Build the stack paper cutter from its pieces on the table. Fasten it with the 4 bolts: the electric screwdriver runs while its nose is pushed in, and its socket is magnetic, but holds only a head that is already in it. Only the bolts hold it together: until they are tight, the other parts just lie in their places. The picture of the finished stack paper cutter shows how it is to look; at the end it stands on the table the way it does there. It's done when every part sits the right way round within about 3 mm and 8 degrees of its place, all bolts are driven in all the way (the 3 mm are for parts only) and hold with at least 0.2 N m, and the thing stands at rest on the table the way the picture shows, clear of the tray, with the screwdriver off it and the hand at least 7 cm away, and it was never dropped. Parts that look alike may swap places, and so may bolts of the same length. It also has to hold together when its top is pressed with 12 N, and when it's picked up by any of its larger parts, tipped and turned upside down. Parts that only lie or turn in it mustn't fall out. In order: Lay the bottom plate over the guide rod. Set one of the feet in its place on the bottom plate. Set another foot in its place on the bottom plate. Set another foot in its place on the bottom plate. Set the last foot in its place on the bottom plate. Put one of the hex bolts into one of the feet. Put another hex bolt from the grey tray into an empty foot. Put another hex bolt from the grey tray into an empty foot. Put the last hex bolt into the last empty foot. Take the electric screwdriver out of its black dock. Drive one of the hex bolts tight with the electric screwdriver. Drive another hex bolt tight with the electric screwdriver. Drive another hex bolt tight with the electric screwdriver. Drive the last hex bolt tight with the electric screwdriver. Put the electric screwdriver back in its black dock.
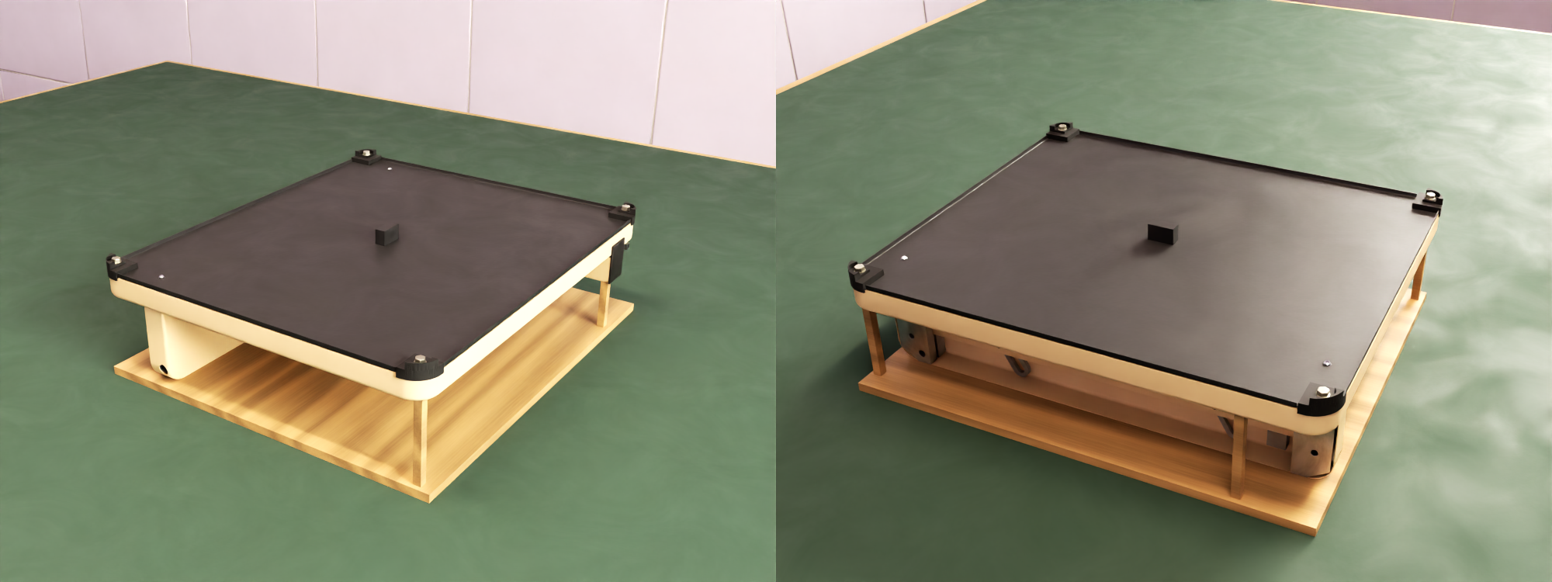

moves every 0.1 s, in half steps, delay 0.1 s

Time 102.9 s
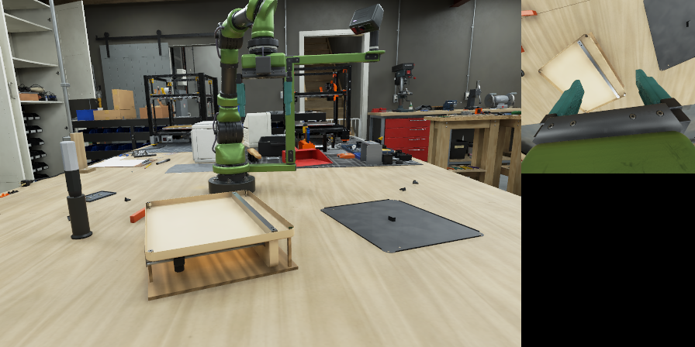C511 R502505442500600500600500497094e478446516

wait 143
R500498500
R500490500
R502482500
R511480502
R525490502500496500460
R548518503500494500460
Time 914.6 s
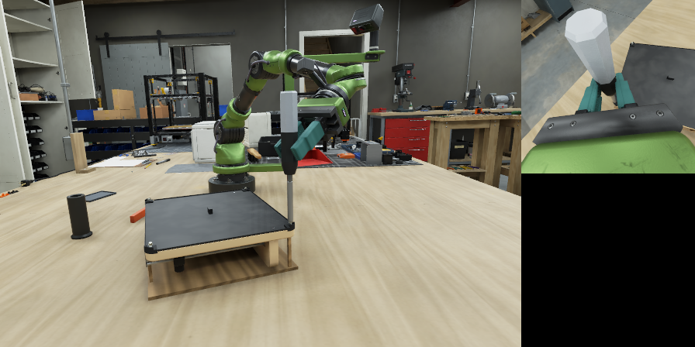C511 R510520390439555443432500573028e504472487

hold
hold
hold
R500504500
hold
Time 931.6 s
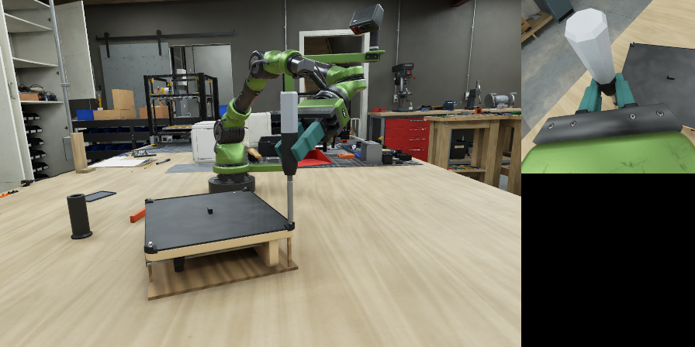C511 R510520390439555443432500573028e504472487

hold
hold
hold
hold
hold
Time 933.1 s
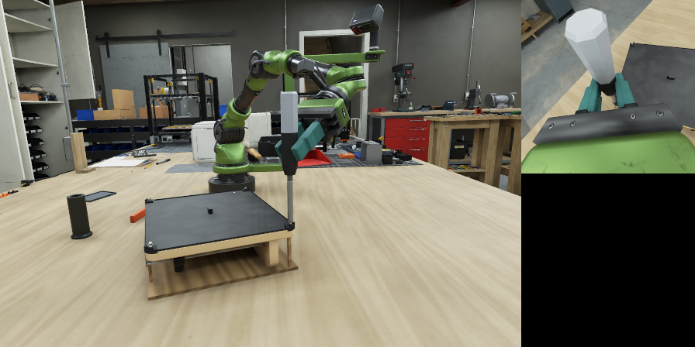C511 R510520390439555443432500573028e504472487

hold
hold
hold
hold
hold
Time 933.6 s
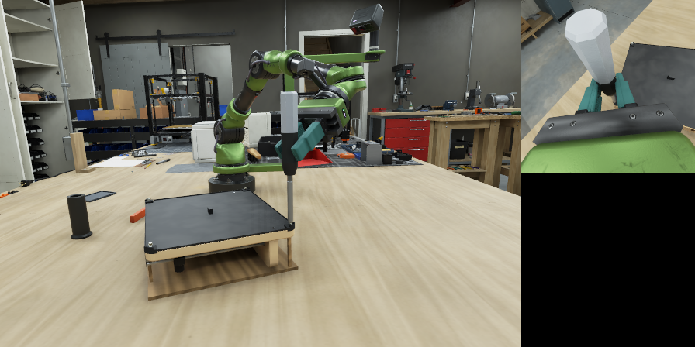C511 R510520390439555443432500573028e504472487

hold
hold
hold
hold
hold
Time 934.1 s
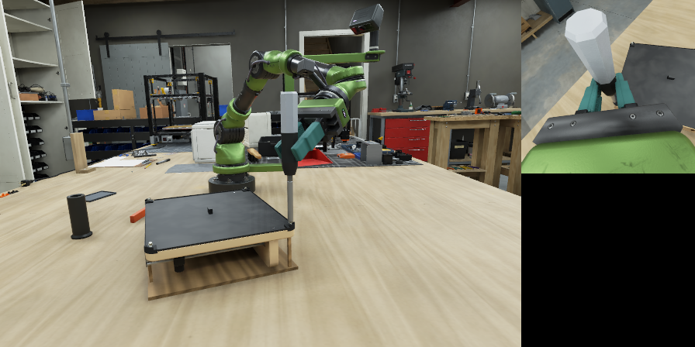C511 R510520390439555443432500573028e504472487

hold
hold
hold
hold
hold
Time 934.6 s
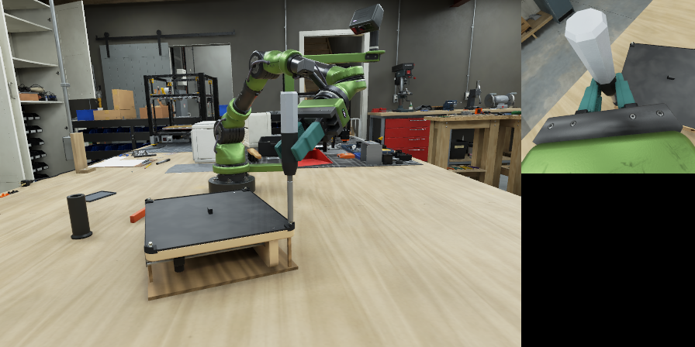C511 R510520390439555443432500573028e504472487

hold
hold
hold
hold
hold
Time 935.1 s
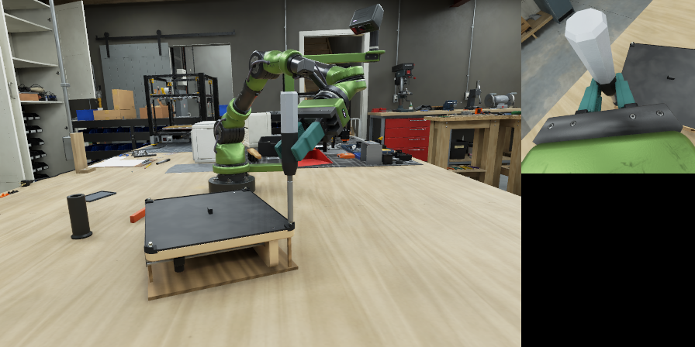C511 R510520390439555443432500573028e504472487

hold
hold
hold
hold
hold
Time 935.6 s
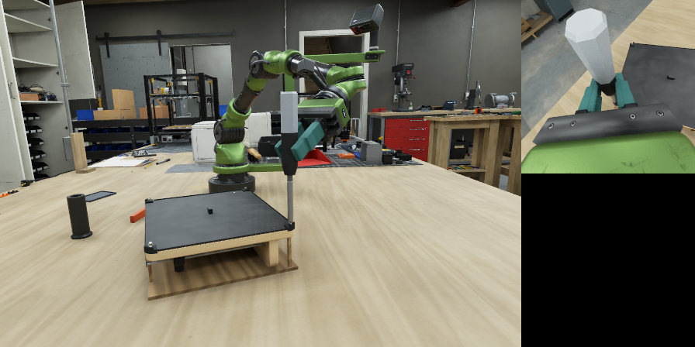C511 R510520390439555443432500573028e504472487

hold
hold
hold
hold
hold
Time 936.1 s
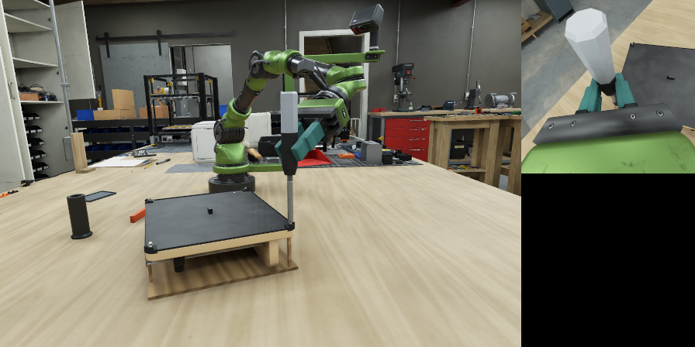C511 R510520390439555443432500573028e504472487

hold
hold
hold
hold
hold
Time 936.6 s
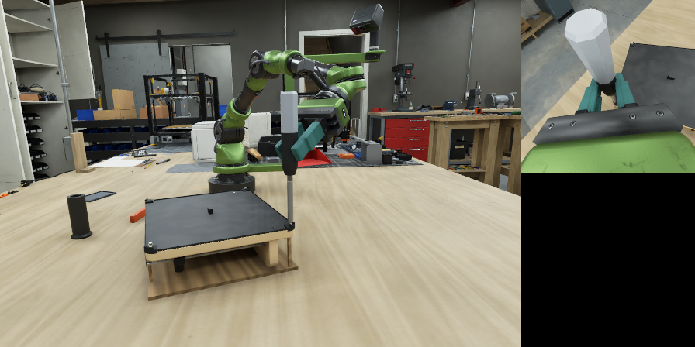C511 R510520390439555443432500573028e504472487

hold
hold
hold
hold
hold
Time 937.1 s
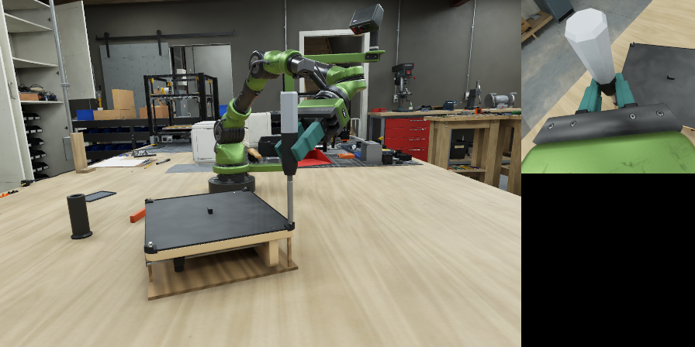C511 R510520390439555443432500573028e504472487

hold
hold
hold
hold
hold
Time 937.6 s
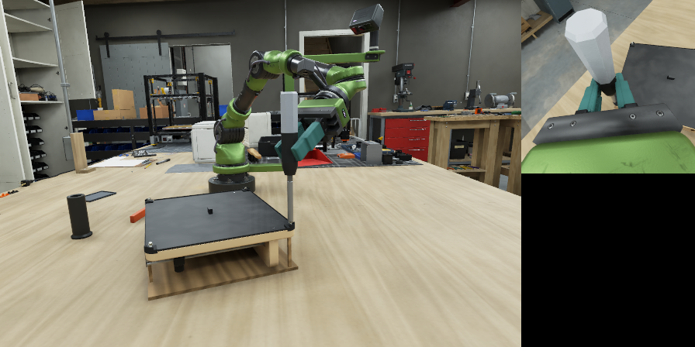C511 R510520390439555443432500573028e504472487

hold
hold
hold
hold
hold
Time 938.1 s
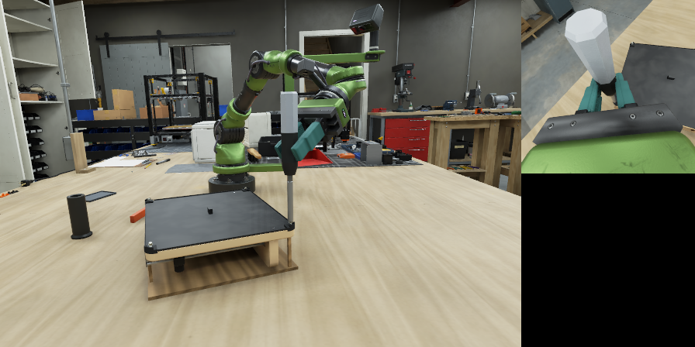C511 R510520390439555443432500573028e504472487

hold
hold
hold
hold
hold
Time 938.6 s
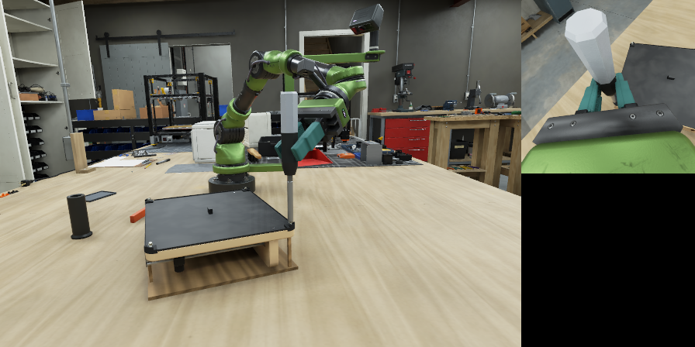C511 R510520390439555443432500573028e504472487

hold
hold
hold
hold
hold
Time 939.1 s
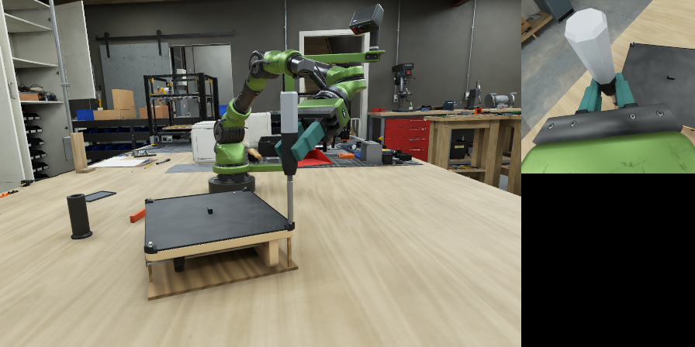C511 R510520390439555443432500573028e504472487

hold
hold
hold
hold
hold
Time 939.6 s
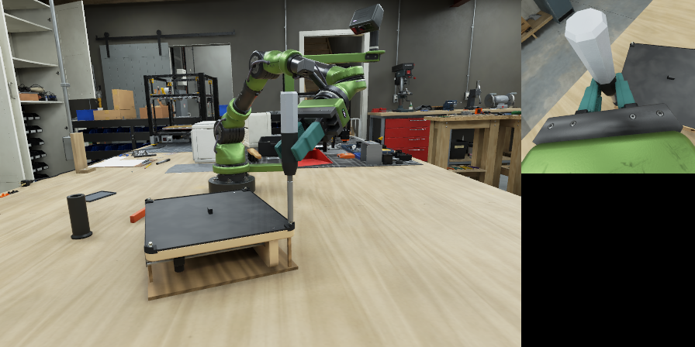C511 R510520390439555443432500573028e504472487

hold
hold
hold
hold
hold
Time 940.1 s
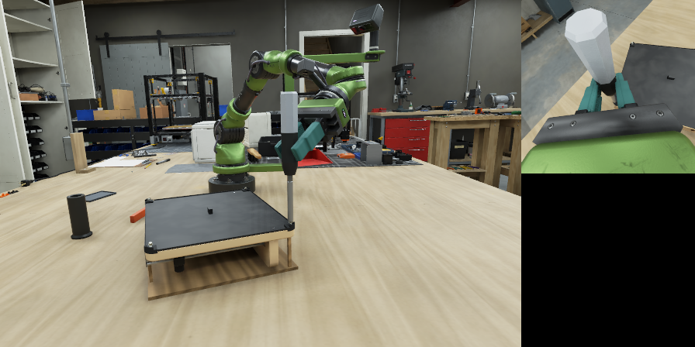C511 R510520390439555443432500573028e504472487

hold
hold
hold
hold
hold
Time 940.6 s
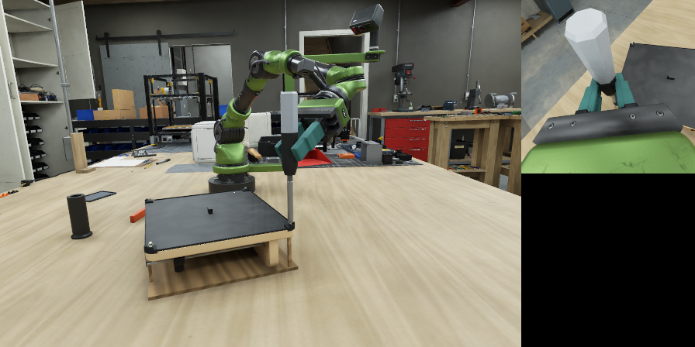C511 R510520390439555443432500573028e504472487

hold
hold
hold
hold
hold
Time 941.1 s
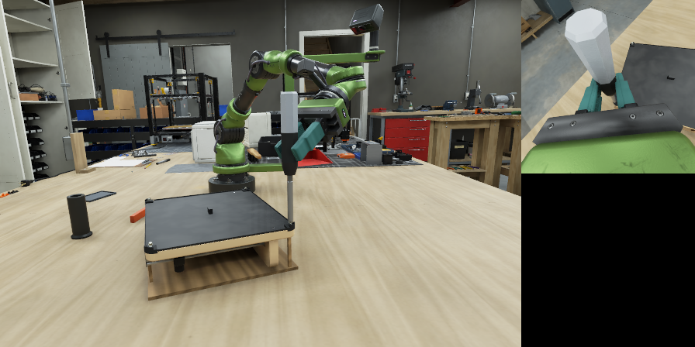C511 R510520390439555443432500573028e504472487

hold
hold
hold
hold
hold
